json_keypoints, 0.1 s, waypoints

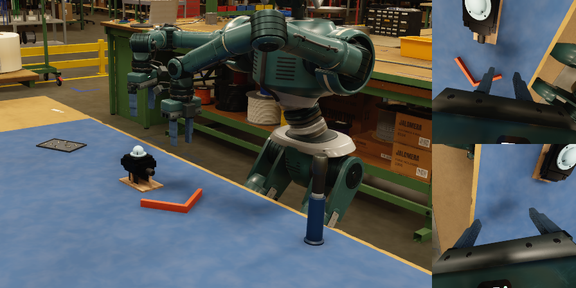R 374 -320 940, 0 0 -100, 87 49 0, 104. L 405 -63 906, -1 -1 -100, -100 -5 1, 41. Base. Camera 1297 1209 1377, -60 -75 -30, -78 62 2
{"right": {"points": [374.0, -320.1, 1060.5, 319.9, -350.7, 940.6, 427.8, -290.2, 940.3]}, "left": {"points": [405.4, -61.5, 1025.8, 374.5, -64.0, 906.0, 435.1, -61.1, 905.6]}, "base": [0.0, 0.0, 0.000]}

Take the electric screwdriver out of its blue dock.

{"right": {"points": [374.9, -321.4, 1059.6, 319.9, -351.2, 939.9, 427.8, -290.5, 939.2]}, "left": {"points": [405.7, -62.9, 1024.7, 374.7, -64.0, 904.8, 435.3, -61.2, 904.5]}, "base": [-9.4, 14.0, -0.002]}
